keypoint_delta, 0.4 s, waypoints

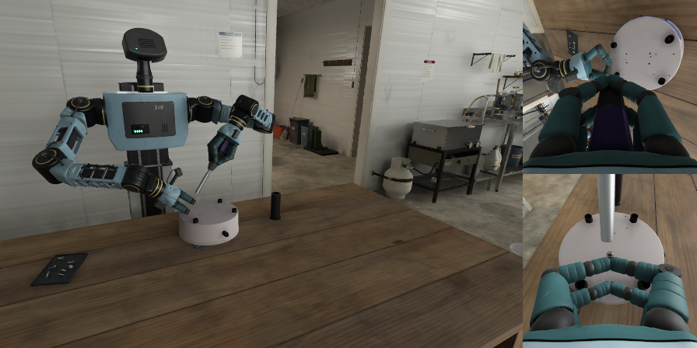R -228 431 979, 64 60 48, 60 0 -80, 0, tips 19 -5 109, 19 6 108, -19 5 109, -19 -5 109. L -153 280 1037, -47 80 -37, 73 59 36, 0, tips 21 3 130, 19 -8 132, -19 -5 131, -19 8 131. Base. Camera 1320, 1 30 95, 100 -2 0

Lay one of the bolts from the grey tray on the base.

R499502500504495502504495502t500510491i500486487m500485487r500515486 L501506498500500499500500499t498479487i500535475m500531477r500466476
